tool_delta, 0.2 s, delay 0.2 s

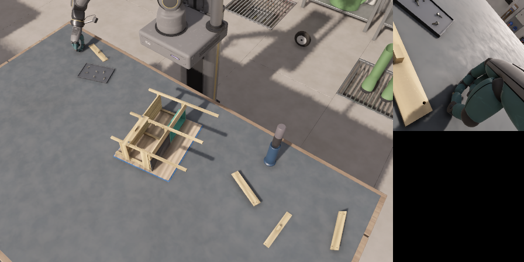R -560 1141 1331, 8 100 -4, -39 0 -92, 0, tips 15 35 90, 16 46 91, 6 37 55. Base. Camera 1138, 1 81 59, 100 -1 0

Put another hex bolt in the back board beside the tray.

R500500500t500497500i500503500m500500500 B500500500
